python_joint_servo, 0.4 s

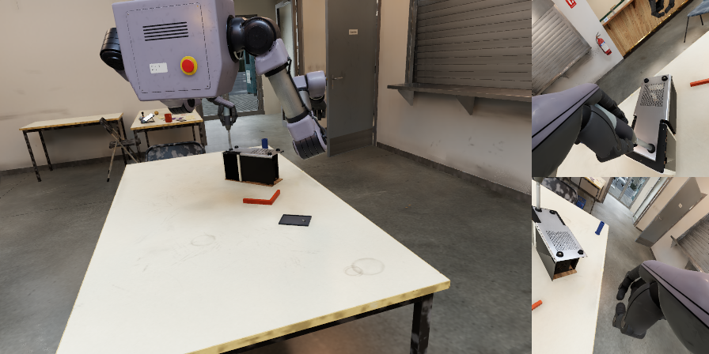R joints 4 21 125 21 -89 7, 467 -327 302, 1 0 -100, 99 10 1, 0, tips 15 37 108, 22 56 109, 5 44 73, -11 40 65, -27 38 58. L joints 50 -6 59 31 -91 -58, 663 106 302, 0 -4 -100, -38 93 -3, 25, tips 14 -18 124, 21 -57 126, 5 -58 125, -12 -43 56, -28 -40 50. Torso joints 589. Base. Camera -965 -441 591, 92 21 -33, 20 -98 -7
right.servo_j([0.064, 0.363, 2.184, 0.359, -1.559, 0.124])
right.gripper.move(0.000)
right.move_thumb(0.015, 0.037, 0.108)
right.move_index(0.022, 0.056, 0.109)
right.move_middle(0.005, 0.044, 0.073)
right.move_ring(-0.011, 0.040, 0.065)
right.move_little(-0.027, 0.038, 0.058)
left.servo_j([0.869, -0.110, 1.036, 0.534, -1.582, -1.010])
left.gripper.move(0.025)
left.move_thumb(0.014, -0.018, 0.124)
left.move_index(0.021, -0.057, 0.126)
left.move_middle(0.005, -0.058, 0.125)
left.move_ring(-0.012, -0.043, 0.056)
left.move_little(-0.028, -0.040, 0.050)
torso.move(0.589)
base.move(0.000, 0.000, 0.000)

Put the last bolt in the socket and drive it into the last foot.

right.servo_j([-0.123, 0.549, 2.212, 0.631, -1.340, -0.041])
right.gripper.move(0.002)
right.move_thumb(0.015, 0.034, 0.109)
right.move_index(0.022, 0.059, 0.110)
right.move_middle(0.005, 0.044, 0.075)
right.move_ring(-0.011, 0.040, 0.066)
right.move_little(-0.027, 0.037, 0.060)
left.servo_j([0.807, -0.095, 1.259, 0.513, -1.675, -0.850])
left.gripper.move(0.010)
left.move_thumb(0.021, -0.063, 0.107)
left.move_index(0.019, -0.032, 0.115)
left.move_middle(0.005, -0.040, 0.114)
left.move_ring(-0.012, -0.043, 0.055)
left.move_little(-0.027, -0.040, 0.051)
